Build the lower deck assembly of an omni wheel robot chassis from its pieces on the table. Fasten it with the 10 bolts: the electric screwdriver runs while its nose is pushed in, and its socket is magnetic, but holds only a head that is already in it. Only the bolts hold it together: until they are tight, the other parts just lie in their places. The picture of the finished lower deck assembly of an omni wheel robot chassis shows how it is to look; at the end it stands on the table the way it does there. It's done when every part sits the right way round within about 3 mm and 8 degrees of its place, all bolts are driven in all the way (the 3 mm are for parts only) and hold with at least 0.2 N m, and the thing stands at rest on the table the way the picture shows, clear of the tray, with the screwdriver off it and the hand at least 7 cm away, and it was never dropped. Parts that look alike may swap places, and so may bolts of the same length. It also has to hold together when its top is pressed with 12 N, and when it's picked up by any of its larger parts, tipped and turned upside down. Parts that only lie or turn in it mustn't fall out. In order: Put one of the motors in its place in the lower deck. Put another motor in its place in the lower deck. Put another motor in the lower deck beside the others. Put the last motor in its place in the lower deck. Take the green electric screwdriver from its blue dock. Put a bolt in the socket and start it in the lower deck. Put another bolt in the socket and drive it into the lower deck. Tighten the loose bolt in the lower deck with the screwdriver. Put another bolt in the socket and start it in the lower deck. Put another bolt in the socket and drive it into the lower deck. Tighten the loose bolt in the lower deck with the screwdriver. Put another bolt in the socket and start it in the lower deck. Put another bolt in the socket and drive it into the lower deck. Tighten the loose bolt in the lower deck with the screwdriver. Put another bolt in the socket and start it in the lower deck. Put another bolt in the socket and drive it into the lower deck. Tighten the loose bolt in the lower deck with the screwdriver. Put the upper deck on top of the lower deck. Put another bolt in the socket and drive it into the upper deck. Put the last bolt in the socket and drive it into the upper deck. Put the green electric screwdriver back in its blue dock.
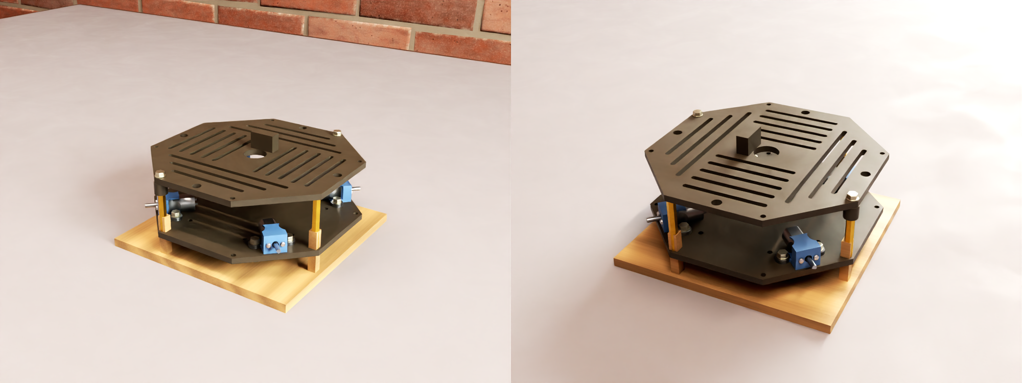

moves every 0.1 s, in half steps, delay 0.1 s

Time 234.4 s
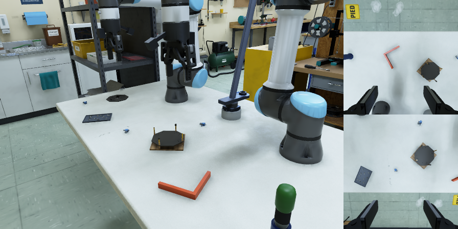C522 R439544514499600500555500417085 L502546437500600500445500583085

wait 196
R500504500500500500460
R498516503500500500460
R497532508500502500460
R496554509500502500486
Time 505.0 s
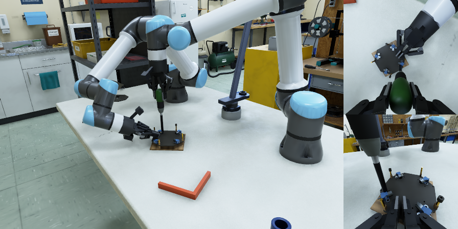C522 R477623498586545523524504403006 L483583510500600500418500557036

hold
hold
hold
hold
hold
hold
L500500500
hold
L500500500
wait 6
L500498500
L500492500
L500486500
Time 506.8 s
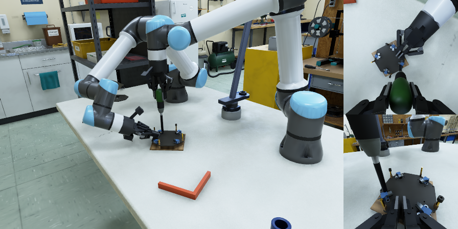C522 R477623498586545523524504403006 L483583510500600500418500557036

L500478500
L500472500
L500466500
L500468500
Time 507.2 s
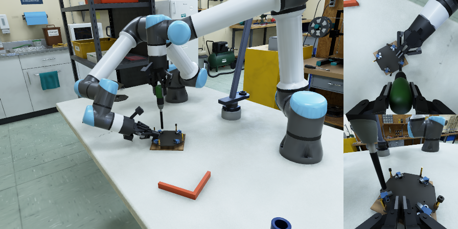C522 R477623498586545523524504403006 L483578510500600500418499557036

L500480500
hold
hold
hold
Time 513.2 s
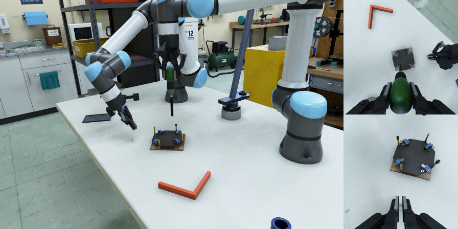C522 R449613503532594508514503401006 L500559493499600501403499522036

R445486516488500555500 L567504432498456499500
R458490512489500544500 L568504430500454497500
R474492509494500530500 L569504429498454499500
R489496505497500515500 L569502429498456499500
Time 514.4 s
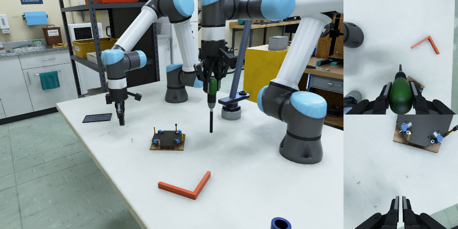C522 R440610506499600500513500401006 L531562461500600500412499452036

hold
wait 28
R500500500500500500494
R506508495
R516520484
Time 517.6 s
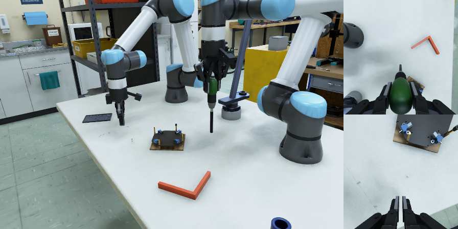C522 R440610506499600500513500401000 L531562461500600500412499452036

R531534473
R540546464
R538552466
R531552473
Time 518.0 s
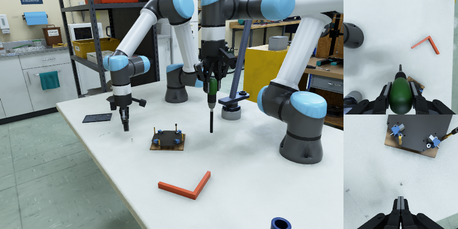C522 R447618500499600500513500401000 L531562461500600500412499452036

R516540487
R506530499
R499518509
R498508513
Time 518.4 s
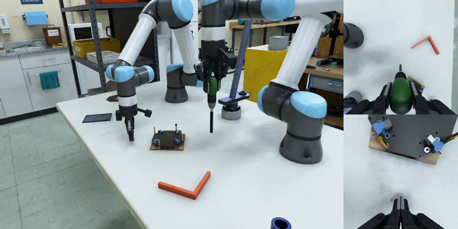C522 R450627498499600500513500401000 L531562461500600500412499452036

R497500515
R497498515
R499494512
R499484509502500501514
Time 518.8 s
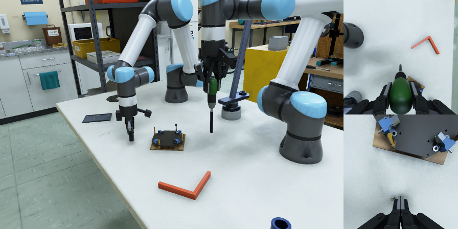C522 R449627501499600500513500401000 L531562461500600500412499452036

R493466507502500501509
R485450507500500500500
R472444512
R459446520
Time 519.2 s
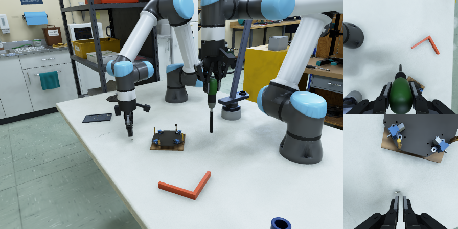C522 R447618503499600500513500401008 L531562461500600500412499452036

R462458520
R474472513
R488486506
hold
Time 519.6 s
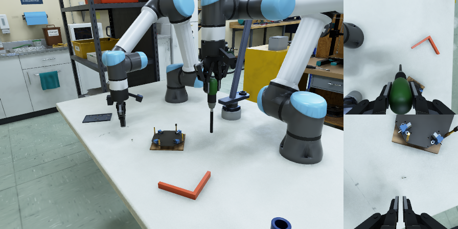C522 R440610506499600500513500401008 L531562461500600500412499452036

R499500502
hold
hold
hold
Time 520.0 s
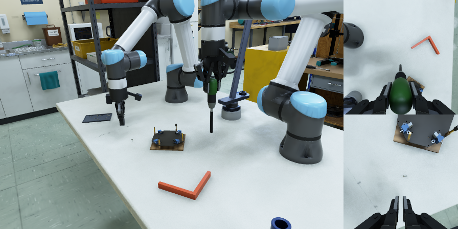C522 R440610506499600500513500401008 L531562461500600500412499452036

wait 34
R501502498499490502500 L499498512
R504506498499476504500 L499500529
R507512497498462506500 L498500552
R511516495497450508500 L498498577
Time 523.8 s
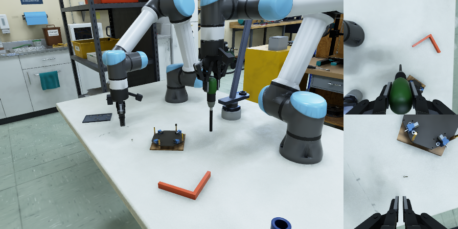C522 R440611506496600499530500405008 L531562467500600499412499452036

R513516495496444509500 L498498587
R512516496494440508500 L499498589
R511516495494440508500 L499498575
R511516495493442507500 L498498552
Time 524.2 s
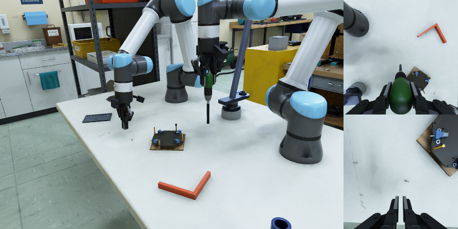C522 R443615505492599493568501427008 L531562485500600499412499452036

R513516495493442507500 L499500529
R513514495491442506500
R512516496491440503500
R512518496491440503500
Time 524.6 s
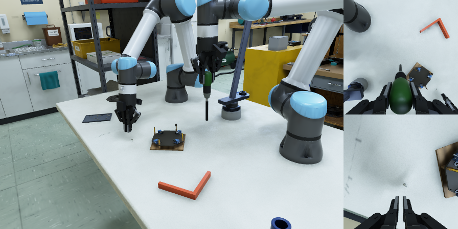C522 R446618504493598484593501464008 L531562489499600500412499452036

R512518494491442503500 L500498500
R513516495490442500500
R511514495491450499500
R508512499494462498500
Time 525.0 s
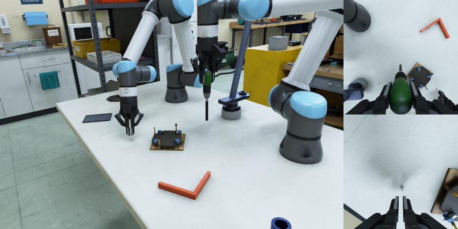C522 R449622503500597476600501506008 L531562489500600500412499452036

R506506499496478499500
hold
R500500500
hold
